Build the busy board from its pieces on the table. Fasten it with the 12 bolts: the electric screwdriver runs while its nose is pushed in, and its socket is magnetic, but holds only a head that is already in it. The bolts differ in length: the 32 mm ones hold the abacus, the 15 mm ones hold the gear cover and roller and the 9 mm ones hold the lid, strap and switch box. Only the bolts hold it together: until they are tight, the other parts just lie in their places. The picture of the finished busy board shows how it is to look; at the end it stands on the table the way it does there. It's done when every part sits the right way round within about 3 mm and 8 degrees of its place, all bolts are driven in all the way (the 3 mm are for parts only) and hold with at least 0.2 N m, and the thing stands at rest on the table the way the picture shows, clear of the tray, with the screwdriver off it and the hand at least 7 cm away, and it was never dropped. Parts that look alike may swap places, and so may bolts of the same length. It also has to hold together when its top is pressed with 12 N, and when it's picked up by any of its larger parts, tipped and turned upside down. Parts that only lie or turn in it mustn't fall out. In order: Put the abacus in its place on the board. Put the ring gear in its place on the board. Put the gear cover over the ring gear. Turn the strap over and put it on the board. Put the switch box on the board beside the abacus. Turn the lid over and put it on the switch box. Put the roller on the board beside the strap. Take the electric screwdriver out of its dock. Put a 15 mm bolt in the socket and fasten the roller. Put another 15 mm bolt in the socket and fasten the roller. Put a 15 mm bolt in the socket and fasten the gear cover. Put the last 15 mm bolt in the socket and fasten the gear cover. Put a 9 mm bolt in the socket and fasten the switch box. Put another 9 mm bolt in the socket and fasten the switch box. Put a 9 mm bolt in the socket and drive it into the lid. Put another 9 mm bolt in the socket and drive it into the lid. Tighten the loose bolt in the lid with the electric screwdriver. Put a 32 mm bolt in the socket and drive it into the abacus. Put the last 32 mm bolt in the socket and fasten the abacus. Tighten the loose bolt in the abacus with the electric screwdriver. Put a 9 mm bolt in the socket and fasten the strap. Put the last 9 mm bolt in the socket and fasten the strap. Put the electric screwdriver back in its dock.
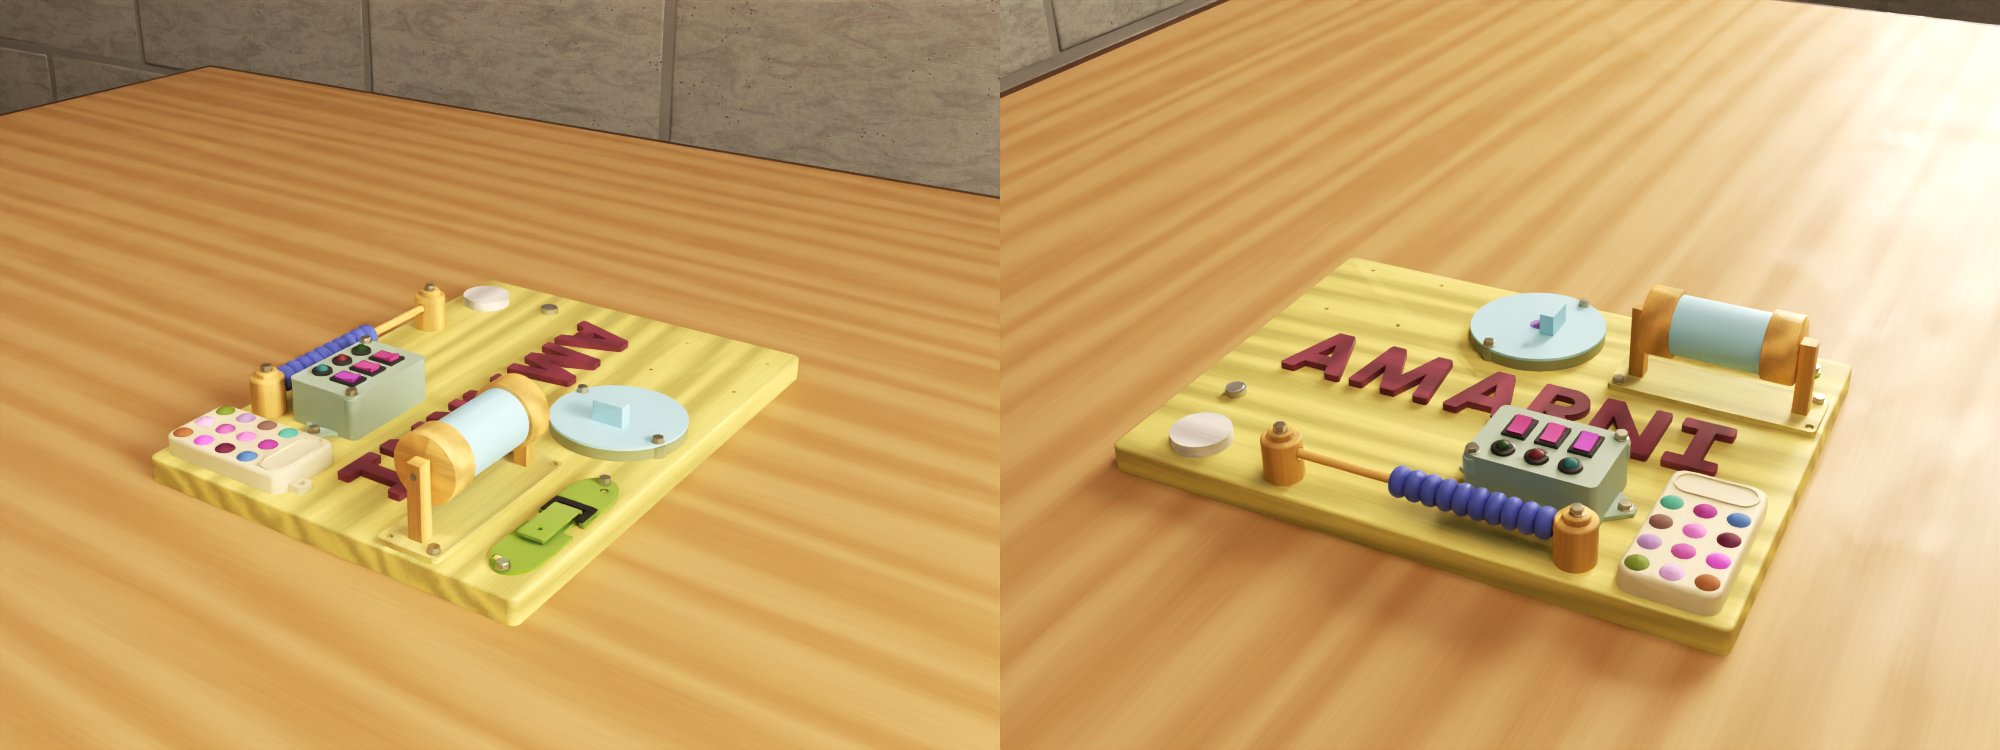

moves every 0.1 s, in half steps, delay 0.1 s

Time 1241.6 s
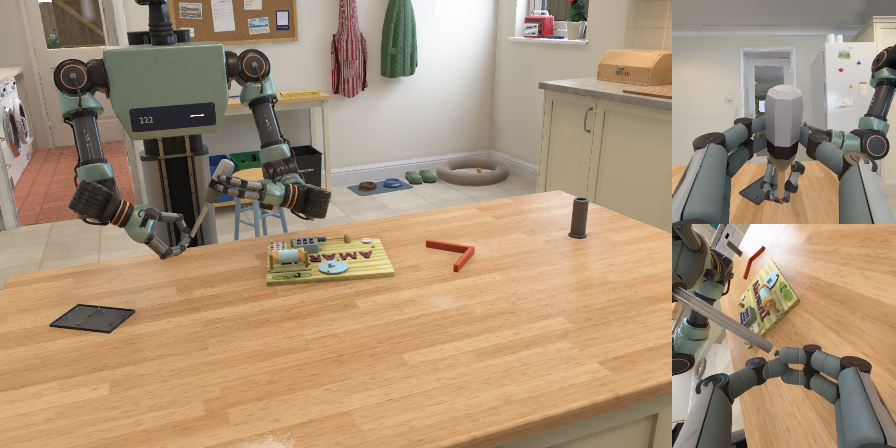C520 R408629569577557528481563424000t500495629i512504630m488504630e339617627 L430596579411466470465507594027t500521644i512477646m488478646e455617671

L496500501
L496500501
L496500501
L498500501
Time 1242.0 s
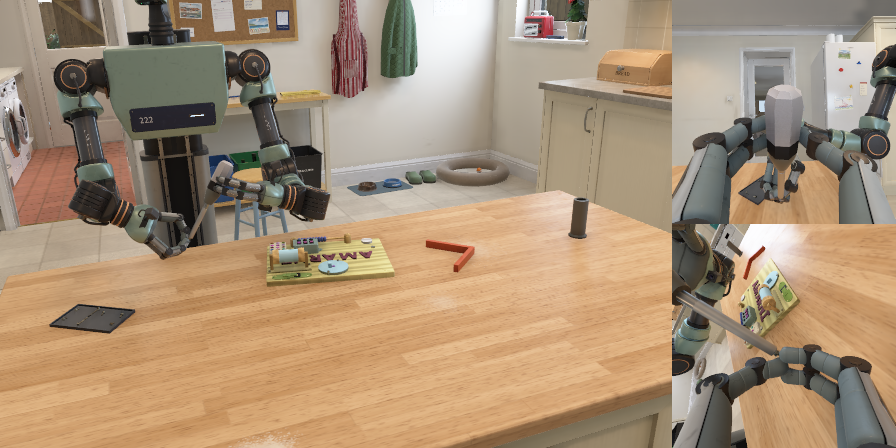C520 R408629569577557528481563424000t500495629i512504630m488504630e339617627 L429596579411466470466507594027t500521644i512477646m488478646e455617670

L498500501
L498500501
L498500501
L496500501
